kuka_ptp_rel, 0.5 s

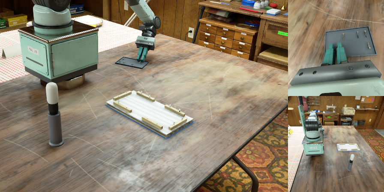R joints -95 84 -14 56 -6 87 -23, 88 419 21, 30 -71 -64, -92 -39 0, 12. Camera 1155 -823 655, -57 68 -46, 75 66 5

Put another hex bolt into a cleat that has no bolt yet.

PTP_REL {A1 -0.04, A2 0.02, A3 0.00, A4 -0.08, A5 -0.01, A6 0.14, A7 0.08}
GRIP(0.0)
